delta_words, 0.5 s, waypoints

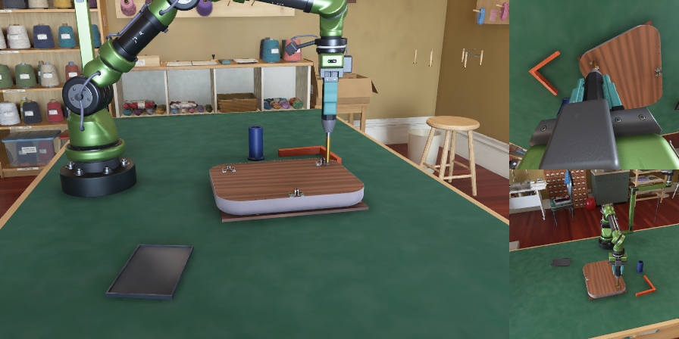R 168 199 1042, 1 100 1, -9 1 -100, 32. Camera 375, 0 32 95, 100 1 0

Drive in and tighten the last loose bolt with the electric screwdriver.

R left 2 down 6 tipleft 1 close 31
